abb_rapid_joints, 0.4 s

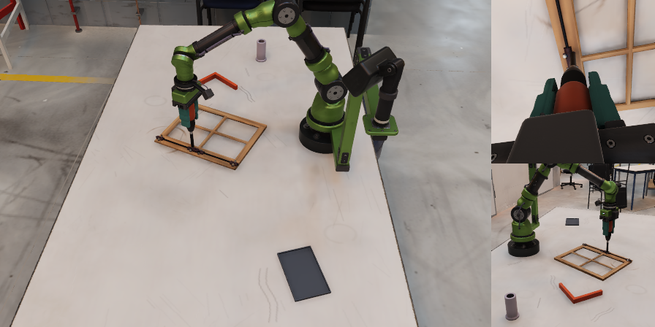R joints -12 27 -3 92 -18 71 14, 443 81 135, 1 1 -100, -42 -91 -1, 37. Camera 219 1229 1043, 3 -72 -69, -100 -4 -1
MoveAbsJ [-12.3,27.0,-2.9,92.3,-17.9,71.2,14.1], vmax, fine, tool0;
g_MoveTo 37.3;

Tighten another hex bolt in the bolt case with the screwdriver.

MoveAbsJ [-12.3,27.3,-2.9,91.9,-18.0,71.7,13.9], vmax, fine, tool0;
g_MoveTo 0.0;
